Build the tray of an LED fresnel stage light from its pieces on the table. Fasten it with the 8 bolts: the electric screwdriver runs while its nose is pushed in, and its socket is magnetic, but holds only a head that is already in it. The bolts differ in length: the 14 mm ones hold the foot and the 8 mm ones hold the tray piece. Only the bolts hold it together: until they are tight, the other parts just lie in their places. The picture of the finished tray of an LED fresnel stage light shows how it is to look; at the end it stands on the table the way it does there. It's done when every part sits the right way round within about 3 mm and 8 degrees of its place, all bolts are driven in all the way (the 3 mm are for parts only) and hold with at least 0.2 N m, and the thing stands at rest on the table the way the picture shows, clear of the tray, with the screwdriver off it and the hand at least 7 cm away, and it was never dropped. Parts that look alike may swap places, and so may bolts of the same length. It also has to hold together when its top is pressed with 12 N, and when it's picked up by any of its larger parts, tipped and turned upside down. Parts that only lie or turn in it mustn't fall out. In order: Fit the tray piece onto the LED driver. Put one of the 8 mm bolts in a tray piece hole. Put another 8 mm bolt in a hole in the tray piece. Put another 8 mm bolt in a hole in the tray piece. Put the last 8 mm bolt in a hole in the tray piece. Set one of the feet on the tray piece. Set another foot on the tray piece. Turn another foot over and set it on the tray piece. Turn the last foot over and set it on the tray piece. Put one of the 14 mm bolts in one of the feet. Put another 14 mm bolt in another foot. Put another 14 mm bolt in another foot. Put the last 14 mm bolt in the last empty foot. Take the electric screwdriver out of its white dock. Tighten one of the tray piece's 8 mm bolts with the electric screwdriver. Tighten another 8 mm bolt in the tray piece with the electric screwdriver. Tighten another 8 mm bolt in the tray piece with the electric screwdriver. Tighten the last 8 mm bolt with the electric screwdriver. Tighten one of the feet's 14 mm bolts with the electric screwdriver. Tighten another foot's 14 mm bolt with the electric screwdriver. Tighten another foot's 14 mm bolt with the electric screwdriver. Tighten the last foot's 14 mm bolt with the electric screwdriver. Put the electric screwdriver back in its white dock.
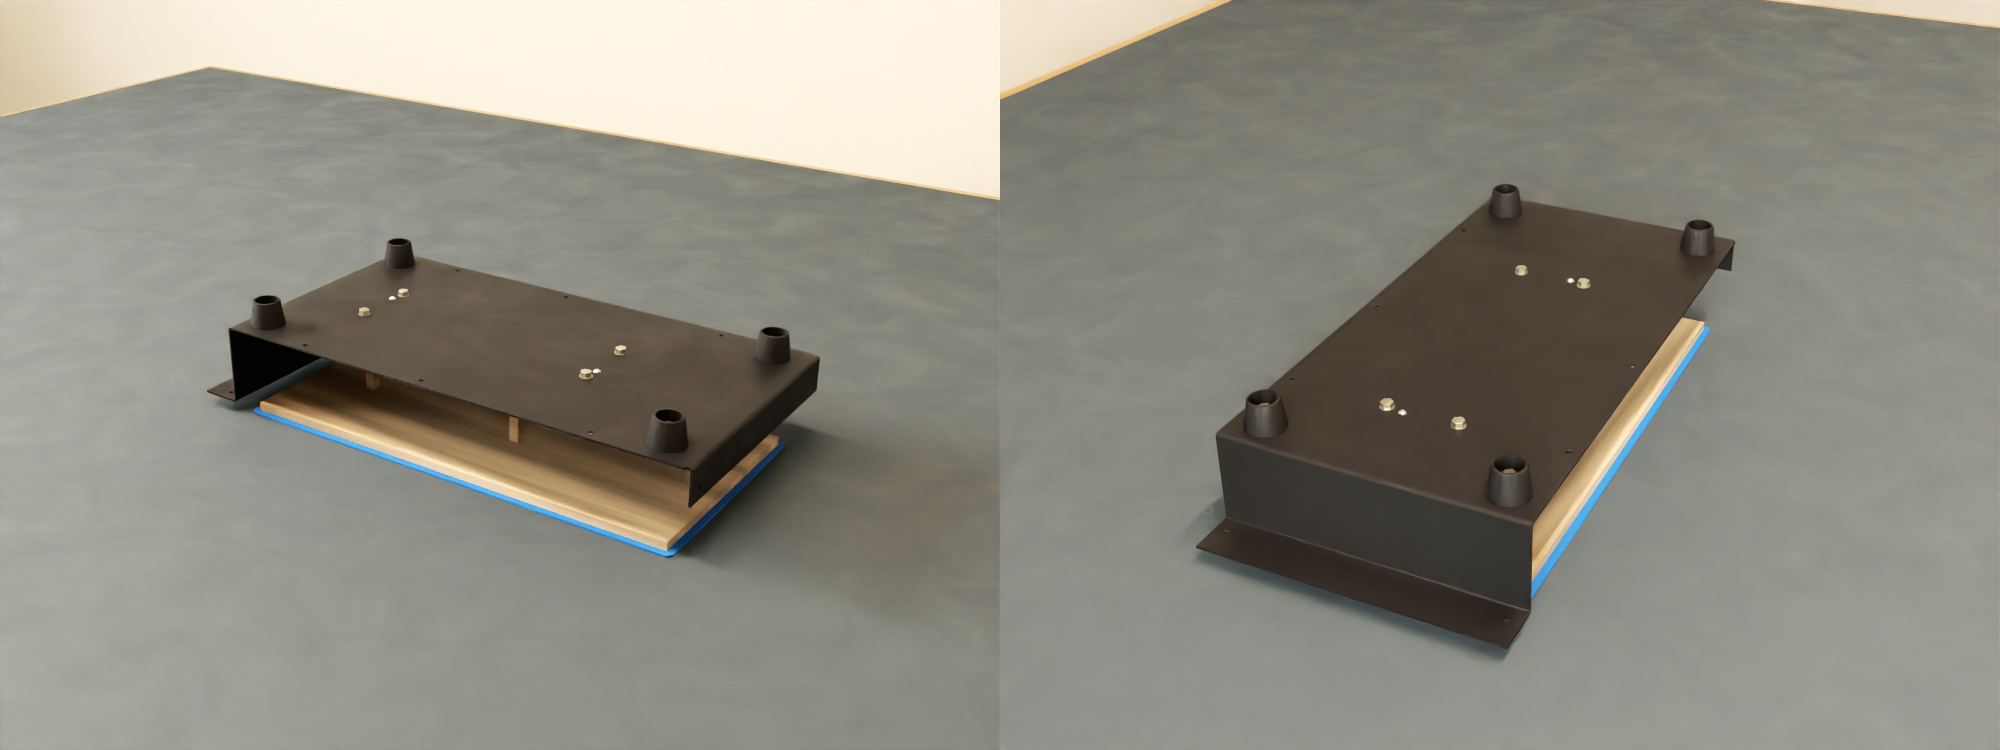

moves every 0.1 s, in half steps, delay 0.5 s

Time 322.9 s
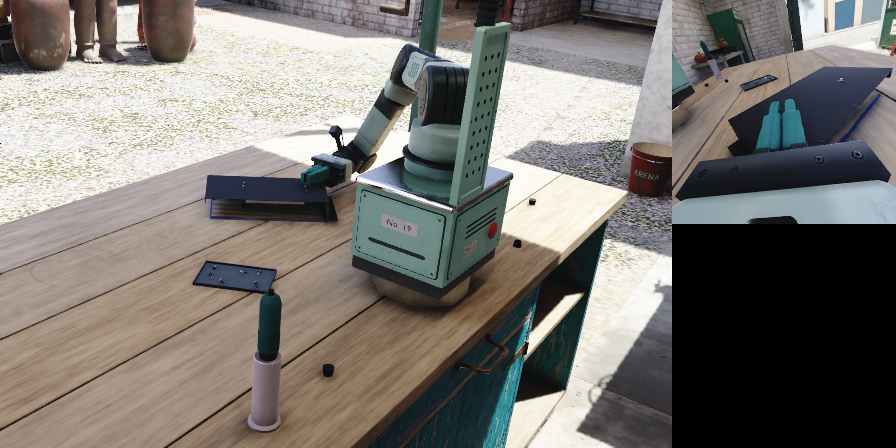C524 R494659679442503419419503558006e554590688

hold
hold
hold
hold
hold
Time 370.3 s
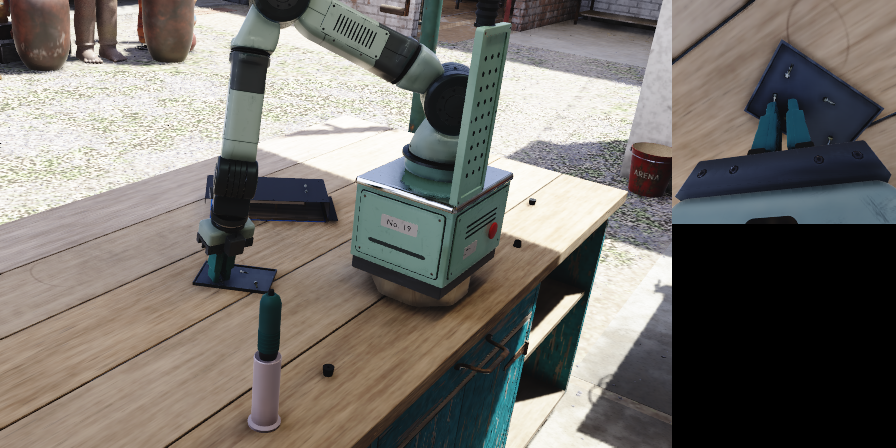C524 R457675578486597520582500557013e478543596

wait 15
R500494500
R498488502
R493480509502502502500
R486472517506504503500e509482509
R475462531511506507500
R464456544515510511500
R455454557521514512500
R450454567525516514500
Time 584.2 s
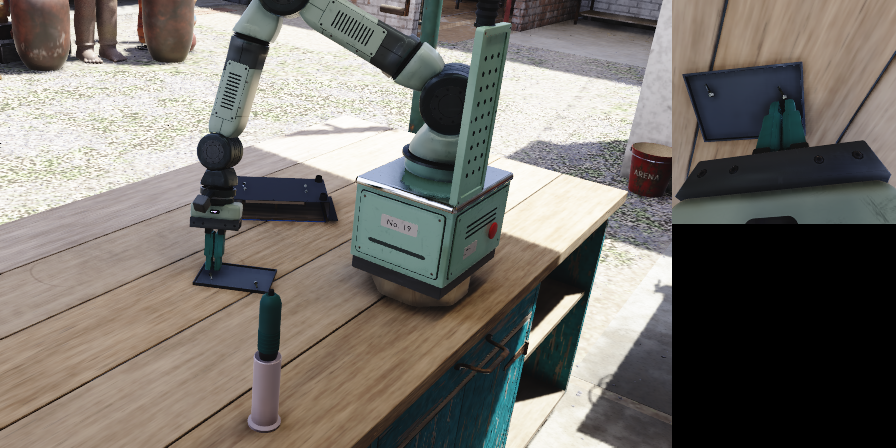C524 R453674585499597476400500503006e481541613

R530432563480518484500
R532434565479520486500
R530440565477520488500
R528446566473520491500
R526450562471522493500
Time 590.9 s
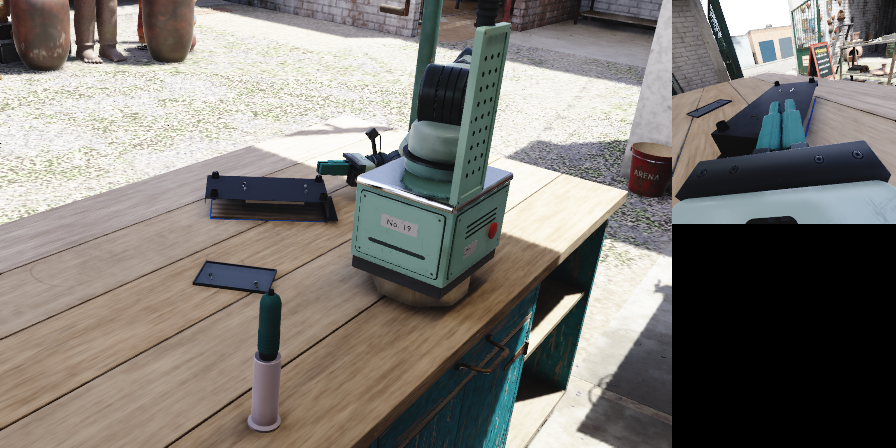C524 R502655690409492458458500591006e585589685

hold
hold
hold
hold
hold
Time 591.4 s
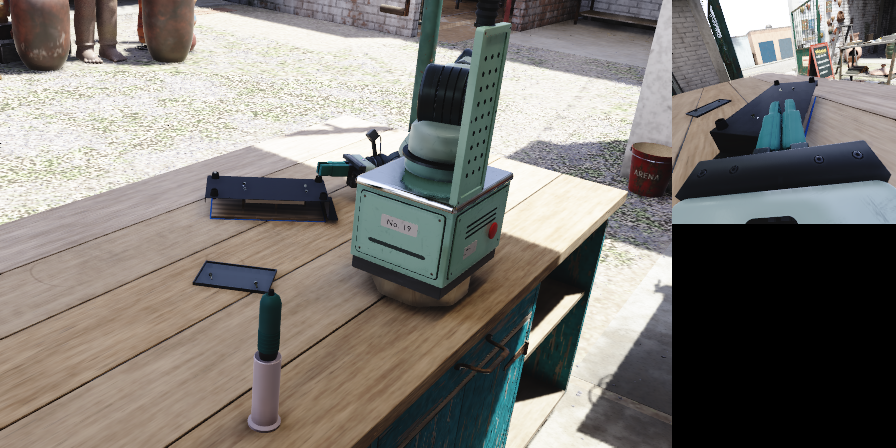C524 R502655690409492459459499591006e585590685

hold
hold
R500500500
R500498500
hold
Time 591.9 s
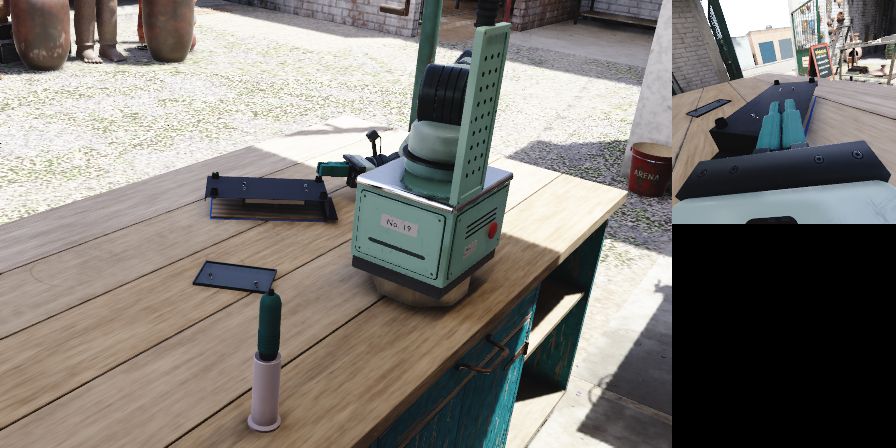C524 R502655690409492459459499591006e585590685

R500500498
R502500498
R502504498
hold
hold
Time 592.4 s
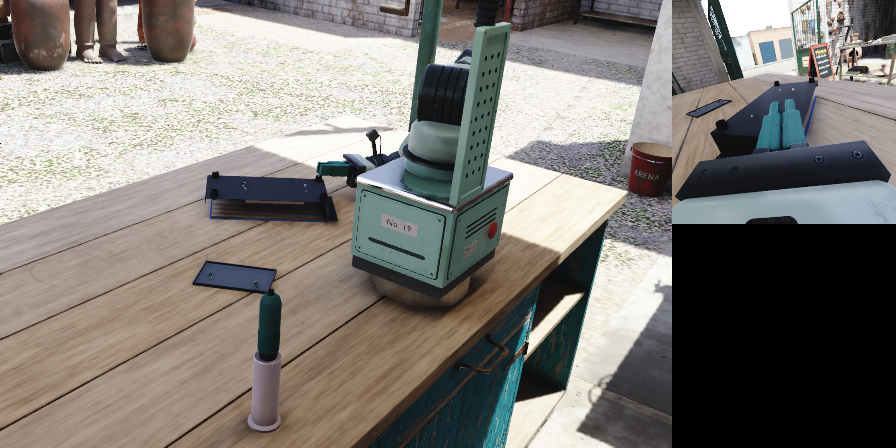C524 R502655690409492459458499591006e585590685

hold
hold
hold
hold
hold
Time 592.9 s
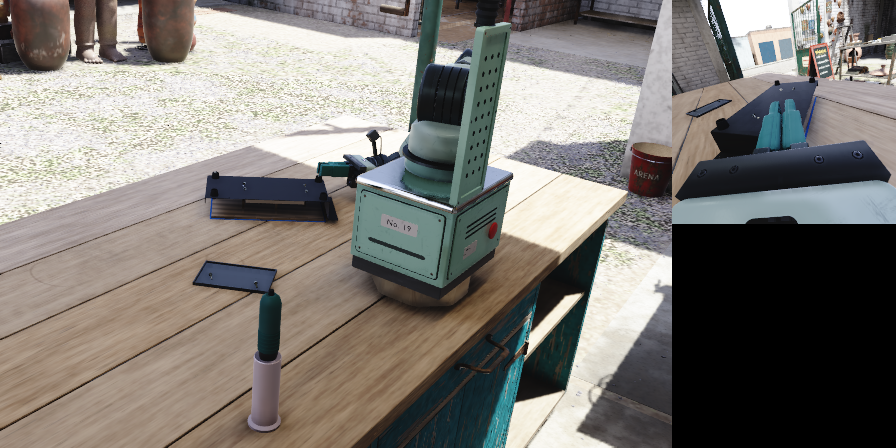C524 R502655690409492459459499591006e586590685

hold
hold
hold
R500500500
R500498500
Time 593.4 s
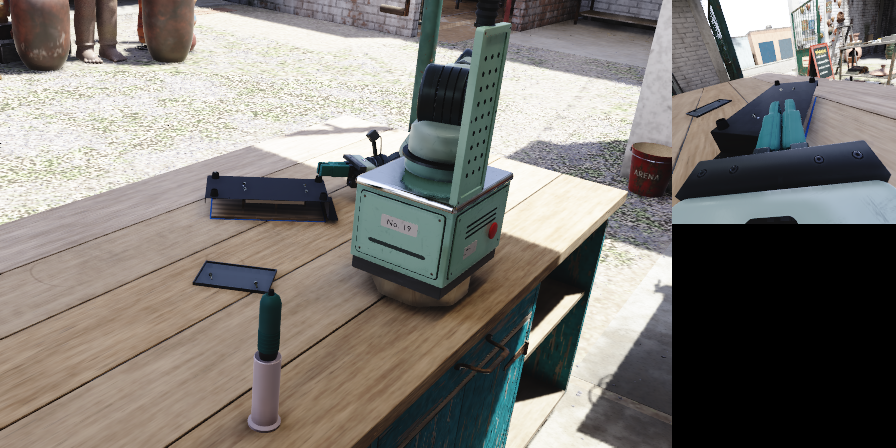C524 R502655690409492459459499591006e586590685

hold
hold
R500502500
R500504500
hold
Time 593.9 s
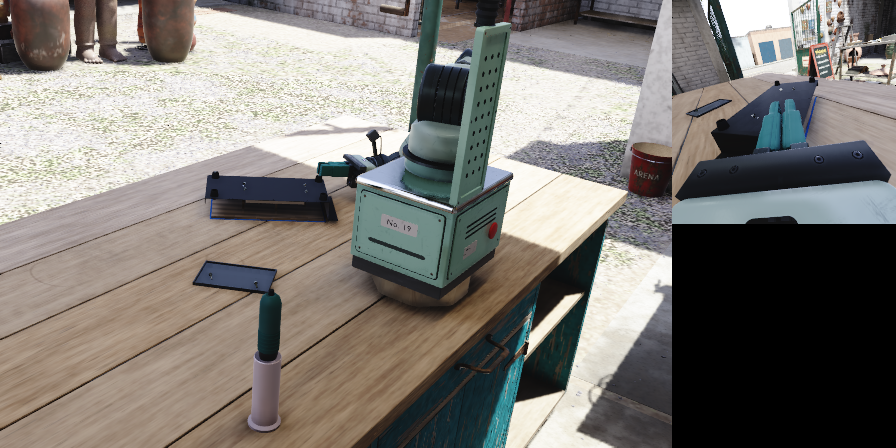C524 R502655690409492459458499591006e586590685

hold
hold
hold
hold
hold
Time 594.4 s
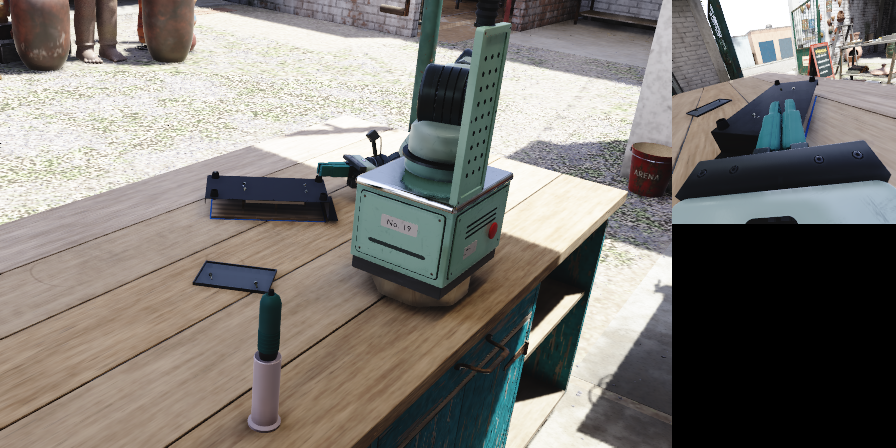C524 R502656690409492459458499591006e585590685

hold
hold
hold
hold
hold
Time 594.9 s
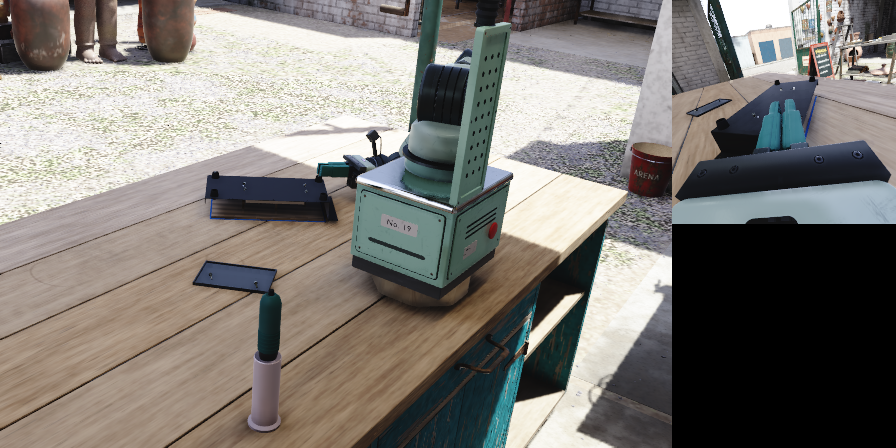C524 R502656690409492458458499591006e585590685

hold
hold
hold
hold
hold
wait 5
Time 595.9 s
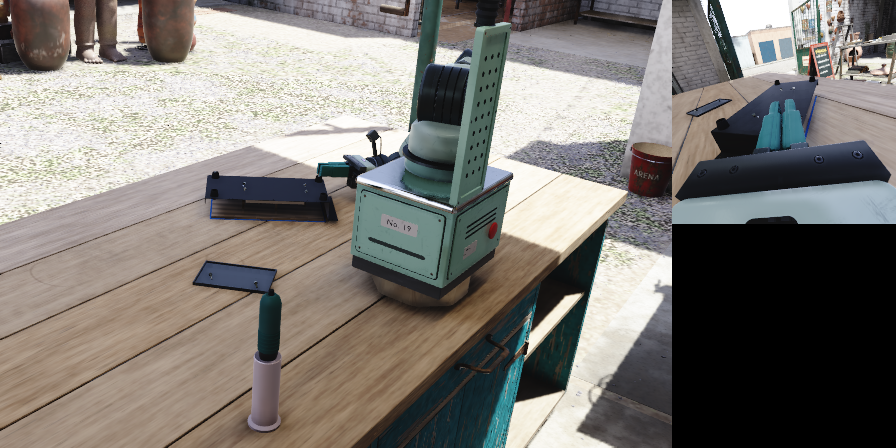C524 R502656690409492458458499591006e585590685

hold
hold
hold
hold
hold
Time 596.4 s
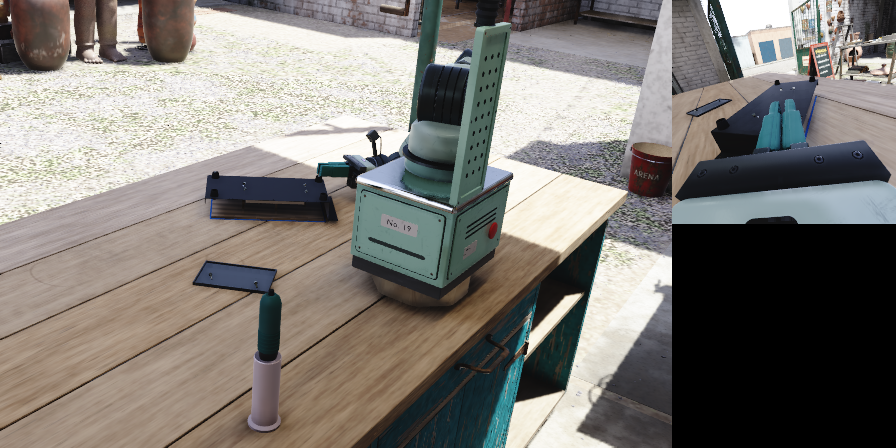C524 R502656690409492458458499591006e585590685

hold
hold
hold
hold
hold
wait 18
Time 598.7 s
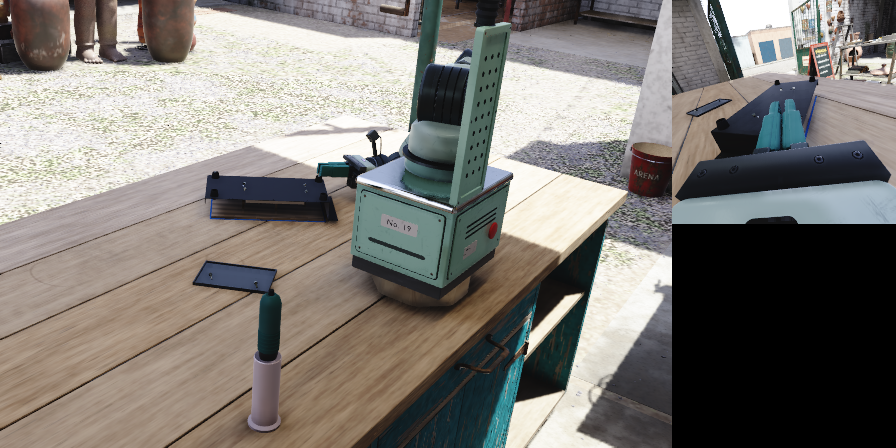C524 R502656690409492458458499591006e585590685

hold
hold
hold
hold
hold
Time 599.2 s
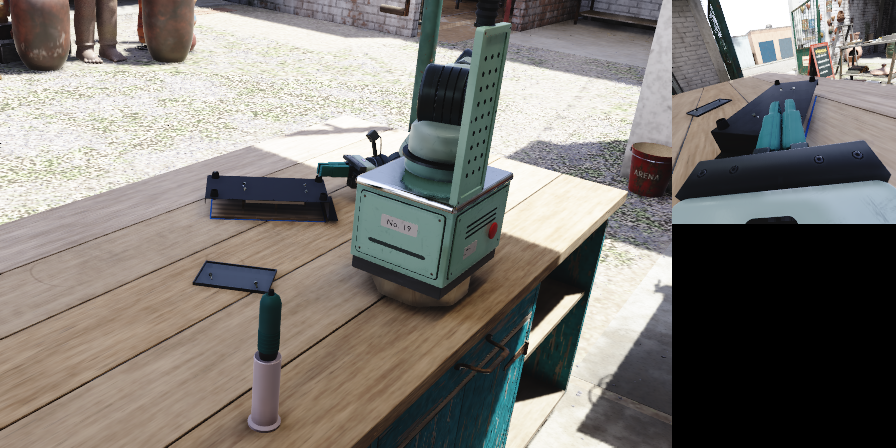C524 R502656690409492458458499591006e585590685

hold
hold
hold
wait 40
R498502500
R498502500500500500514
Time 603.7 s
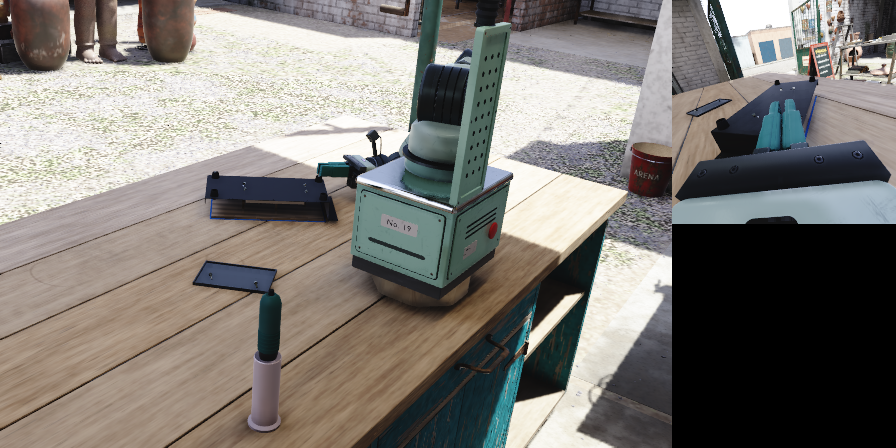C524 R502656690409492458458499591006e585590685

R498502500500500500504
hold
hold
hold
hold
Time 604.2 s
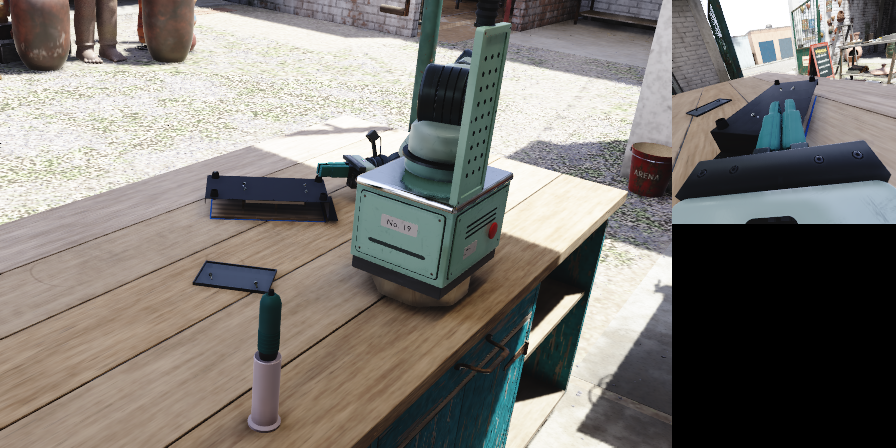C524 R502656690409492458458499591006e585590685

hold
R500496500
R500492500
R500486500
R500482498
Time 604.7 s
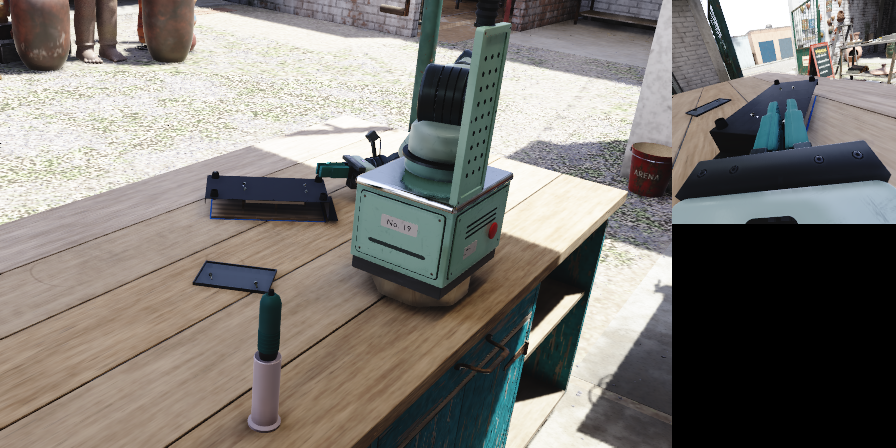C524 R502656690409492459458499591010e585591685

R497478492502494500500
R495478486506490497532
R490480477510482495500
R489486467512476495500
R486490459514472495500
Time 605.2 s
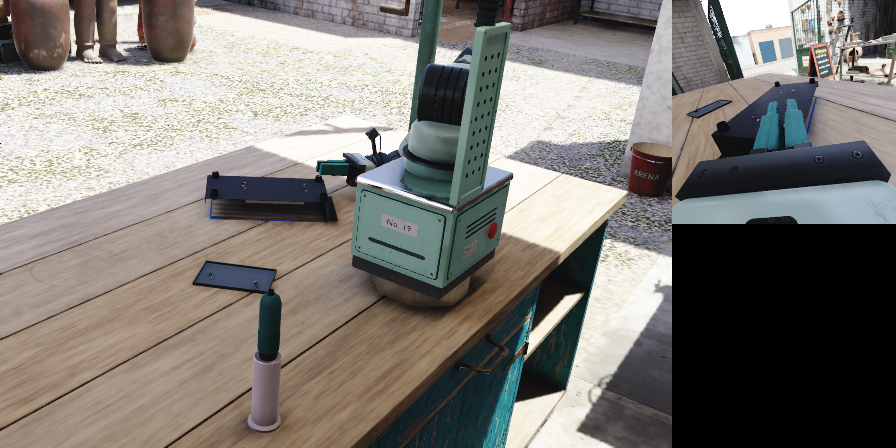C524 R502654690409492458458499591010e585589685

R485494453518470494500
R485496451520468496500
R487496453518466496500
R488496455518466496500
R490498459518468498500
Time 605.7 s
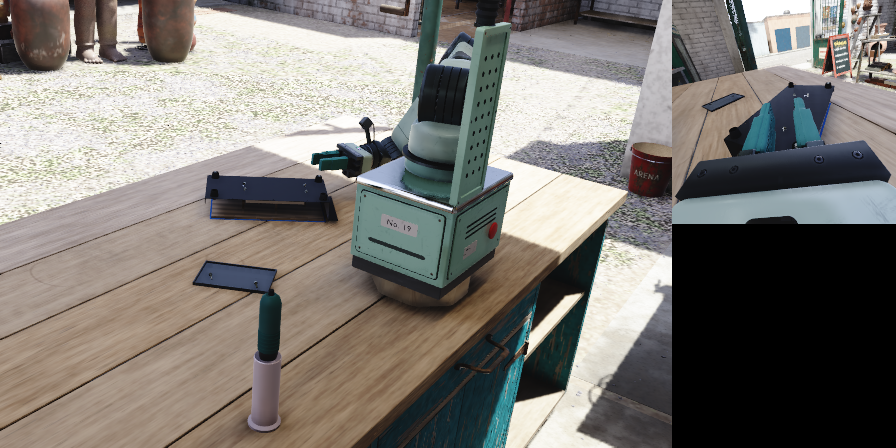C524 R500649684416499445445494584034e581581686

R492498459518466500500
R492498457518466500500
R492498459520466500500
R494502460518468500500
R494500462518468502500
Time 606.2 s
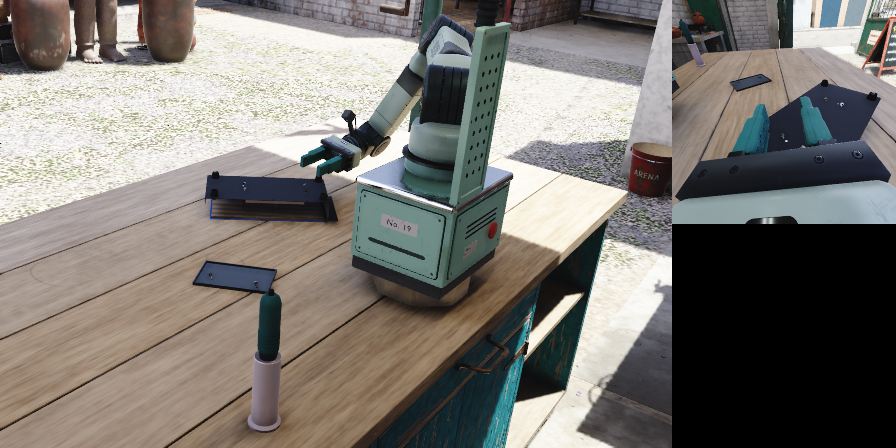C524 R497648672435511425425485564042e569573688

R497500464518466504500
R497500464518466504500
R497500464516468504500
R499500466517468506500e465478489
R499502468517466506500
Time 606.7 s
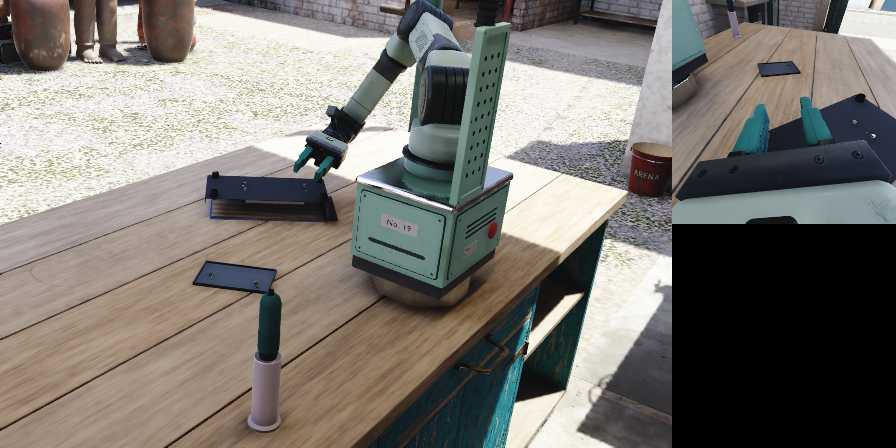C524 R495648660463527411408475531042e556565687

R497502468517466506500
R497502468515468509500
R497502470515468509500
R497504470515466509500
R497504472515466511500
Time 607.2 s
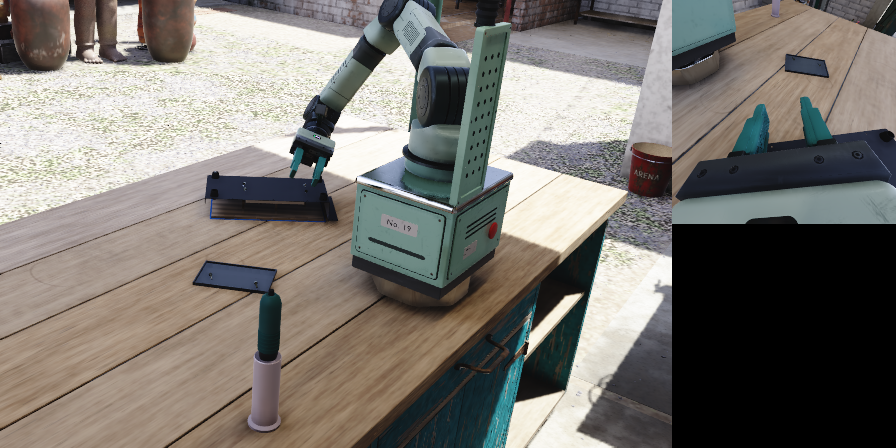C524 R494648650490541409405468496042e544558684

R498504474515466511500
R496502476513468511500
R496502474511468511500
R496504474511466513500
R496504476511466513500
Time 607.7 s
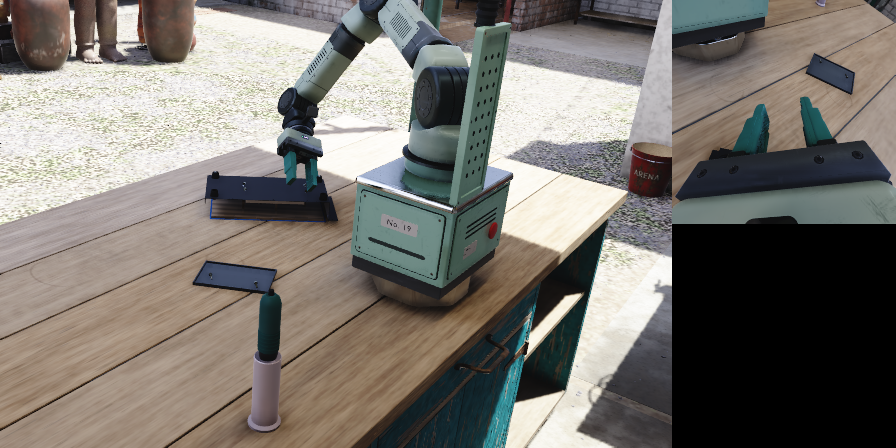C524 R493649643511553416413464466042e533552679

R494504475511466513500
R494506476511466513500e472486477
R494506476509466513500
R494506476509466513500
R492506477509466513500
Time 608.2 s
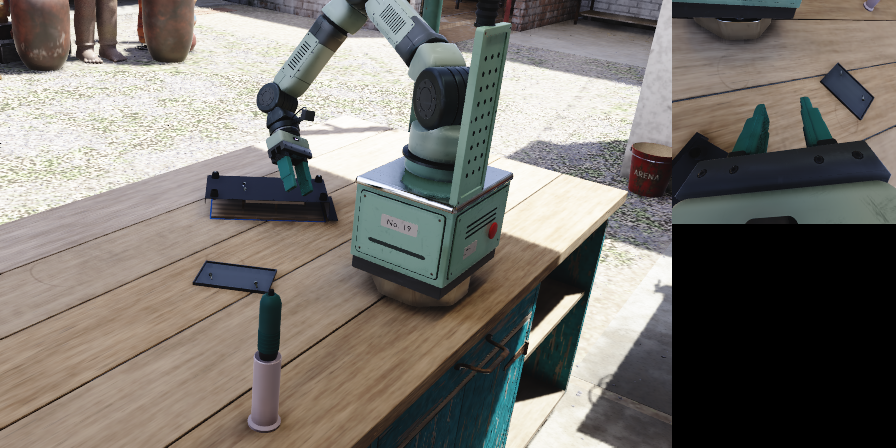C524 R492650635531566431436461434042e524546673

R492504475507466513500
R492504475506466516500
R490506475506466516500
R488506477505466514500
R488504475505466514500
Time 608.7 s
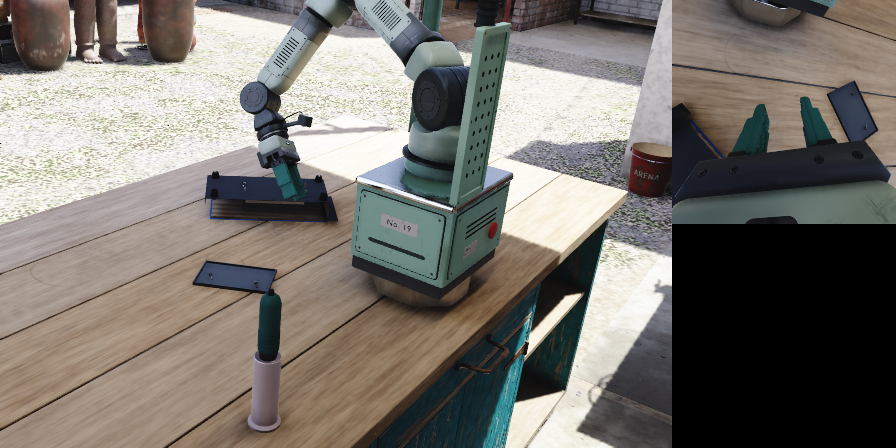C524 R491651628541576449465462414042e516542666

R488504475503466514500
R488506475503466514500
R488508475504466516500
R489508473503466514500e482494476
R487508471501464514500
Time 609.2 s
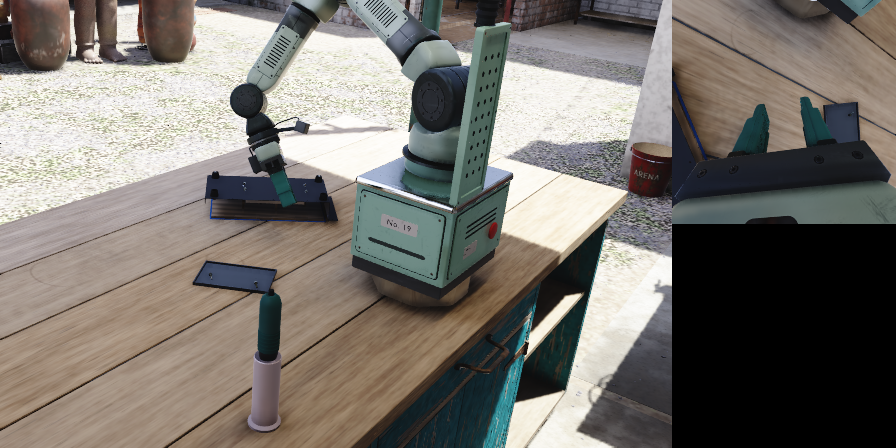C524 R488653622544584468500464407042e508538658

R487508473501466514500
R487508473501466514500
R487508471499464514500
R487508471499464514500
R485508471499466514500
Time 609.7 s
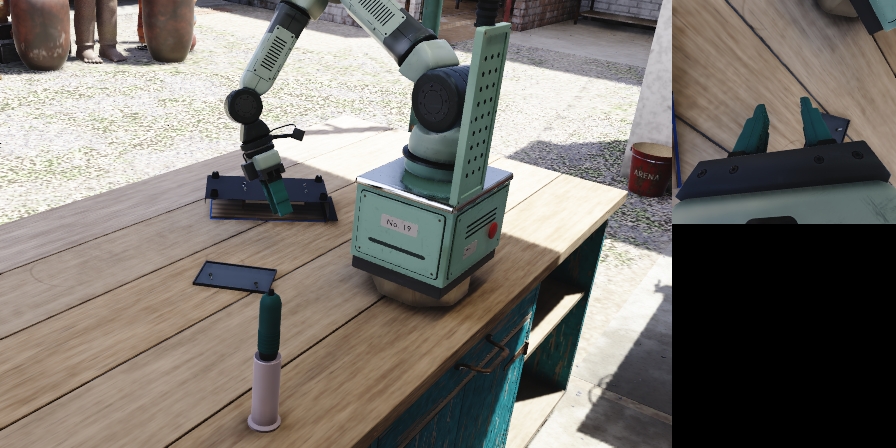C524 R485655615540590484535469411042e502536650

R487510469497466512500
R491510467497464512500
R491512467497464512500
R489512467497464512500
R489512467497466512500
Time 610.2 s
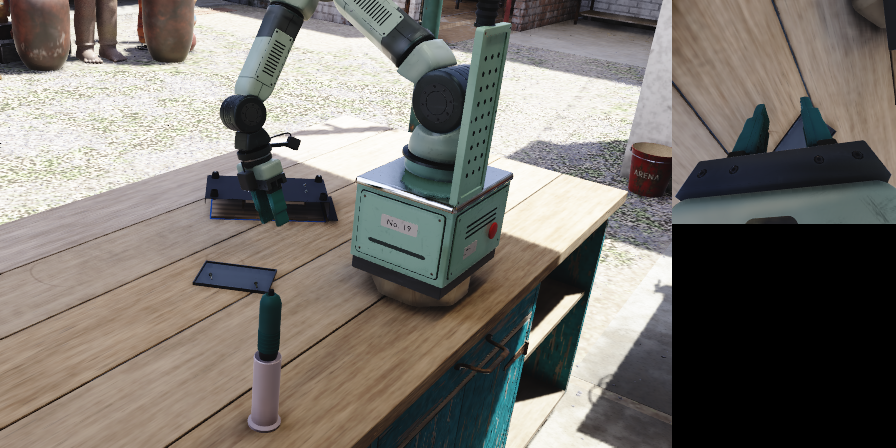C524 R481657608532595495563475426042e497534642

R489510467497466512500
R491510467497464510500
R491510467497464510500e486506477
R490510463495464511500
R492510463495464511500
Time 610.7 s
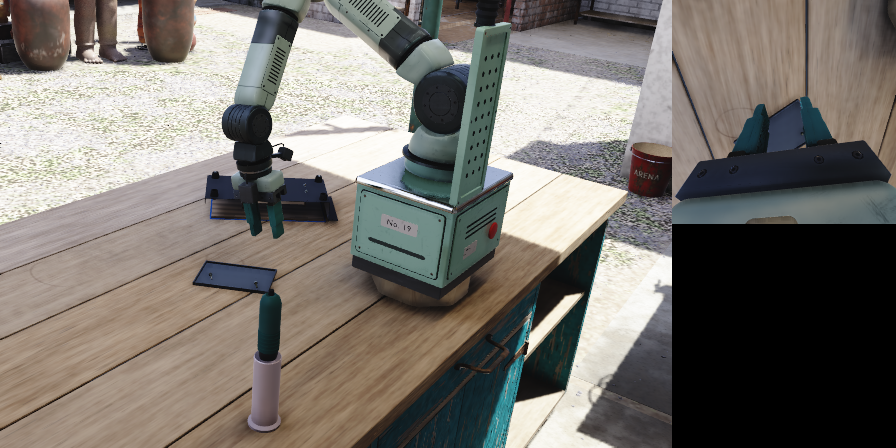C524 R478660599521598502586482452042e492534633

R493512465495466509500
R494514462495466509500
R495518468495468509500
R498522474497474506500
R498522482496482504500
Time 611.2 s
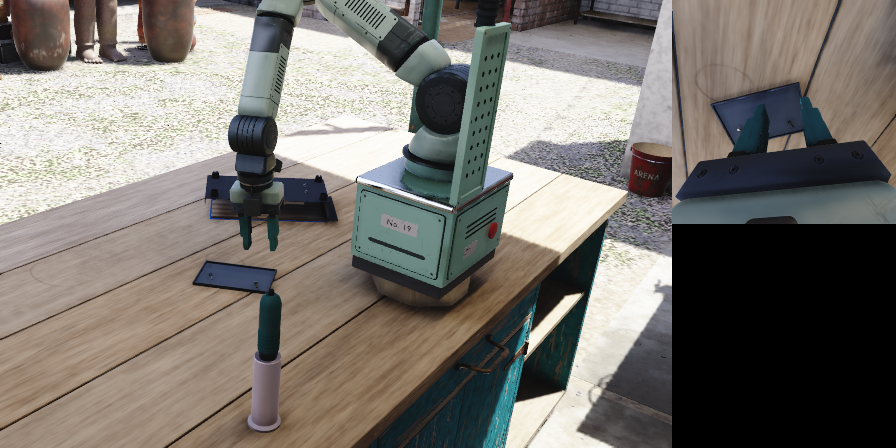C524 R476663588509600503599491488042e488535625

R497522486498488504500
R497520492500494502500
R498514496
R498508500
hold
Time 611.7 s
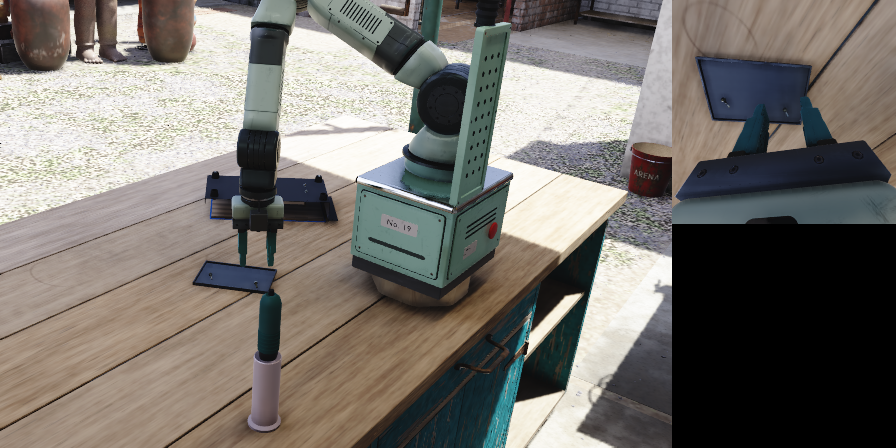C524 R475668580502600501599498516042e484537618

R500500500
hold
hold
hold
hold
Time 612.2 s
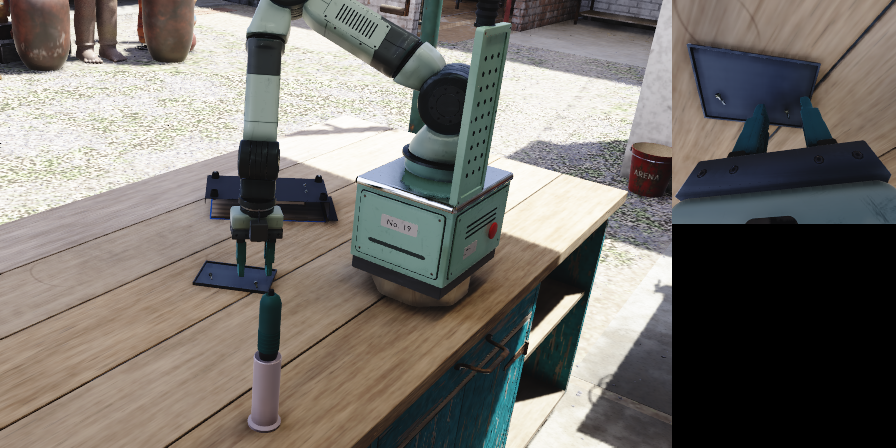C524 R474672579500600501598500520042e481541616

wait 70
R500500500500500500471
R500502500500498500500
R500506500498494500500
R502510500498492500500
R502510502500494500500
R500510502500496500500
R498510500
R500512500
R500514502
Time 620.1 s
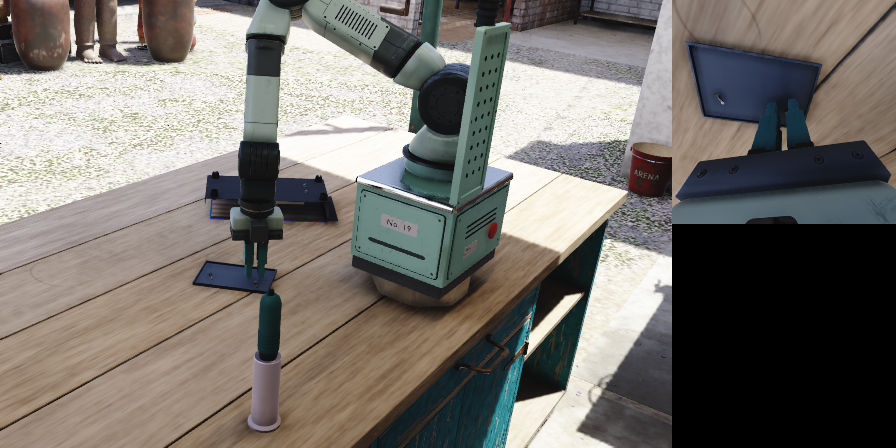C524 R474672578500600500597500522013e481541616

R500510502
hold
hold
R500500500500500500487
hold
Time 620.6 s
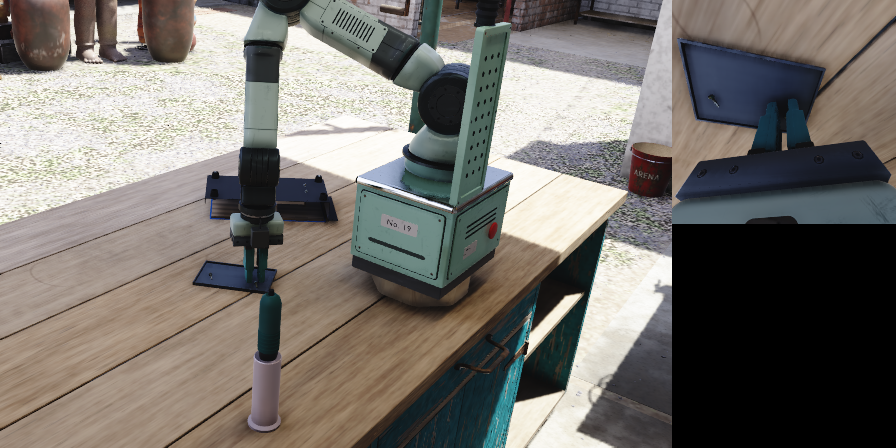C524 R474676579500600500597500526013e480544616

hold
hold
hold
hold
hold
hold
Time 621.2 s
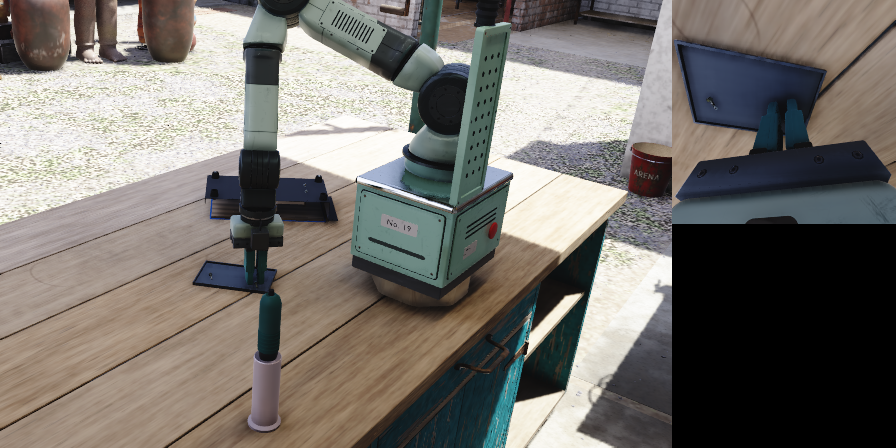C524 R474676579500600500597500525007e479545616

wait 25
R500498498
R500492498
R498486504502500502500
R495480513506500501500
R492474523512500503500
R485470536518500504500
R481472550527502505500
R474474563533502507500
R470476569535502509500
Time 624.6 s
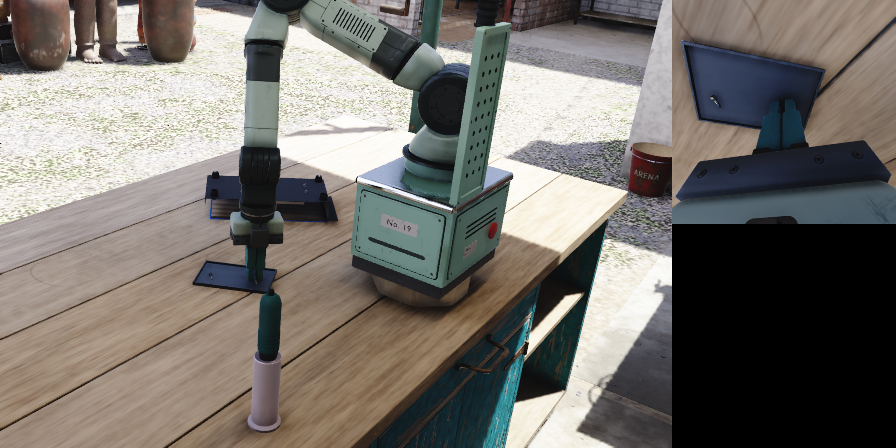C524 R474675579500600500597500525006e480544616

R470478569537504511500
R471478571539504510500e496500476
R473478573539502508500
R475480571537502509500
R472478569537502509500
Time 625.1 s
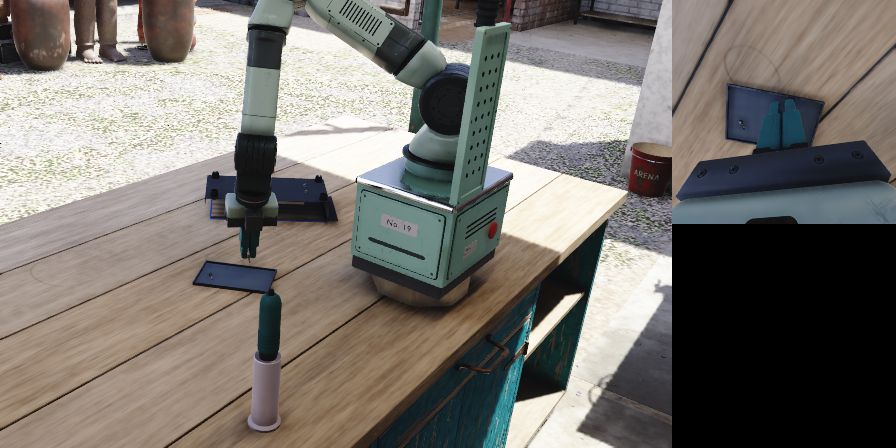C524 R469667592494597523597500524006e483536611

R471476571539502508500
R472478569537502509500
R473478571539502508500
R471476571539504508500
R471476571537504509500
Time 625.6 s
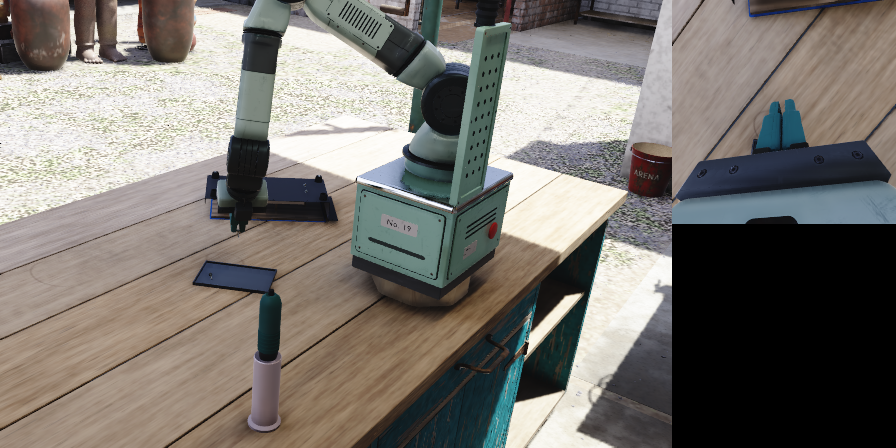C524 R461661612488582555598500522006e482536605

R471478571537502507500
R473478573539502506500
R473478573539502506500
R474482565535502507500
R477490554531502505500
